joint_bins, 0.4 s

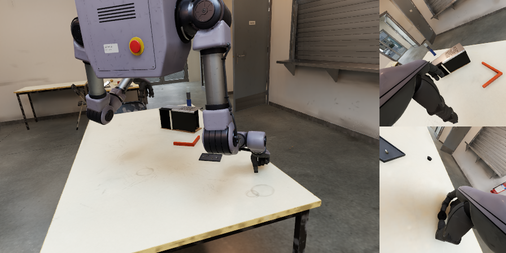R joints -14 5 87 5 -36 -1, 377 -309 -2, -1 -2 -100, 100 1 -1, 9, tips 15 28 109, 22 62 110, 5 44 74, -11 40 66, -27 37 60. L joints 7 17 123 15 -92 9, 481 330 312, 0 0 -100, -100 0 0, 90, tips 15 6 125, 25 -99 126, 5 -99 125, -15 -99 121, -38 -94 107. Torso joints 590. Base. Camera -664 -458 591, 86 40 -33, 39 -92 -7

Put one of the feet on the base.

128 128 128 128 128 128 0 128 135 126 128 123 126 128 128 124 128 128 124 128 128 125 128 128 128 128 128 128 239 128 128 128 128 128 128 128 128 128 128 128 128 128 128 128 128 128 128 128
